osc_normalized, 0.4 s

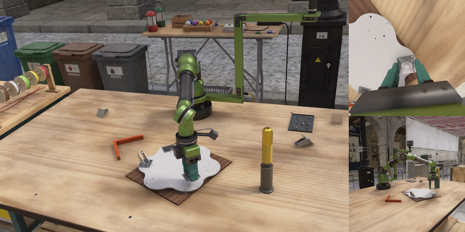R 543 190 66, -1 1 -100, 73 68 0, 43. Camera 1437 589 783, -80 -39 -45, -39 92 -10

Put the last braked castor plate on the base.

[0.038, -0.027, -0.157, -0.004, 0.007, -0.059, 0.36]
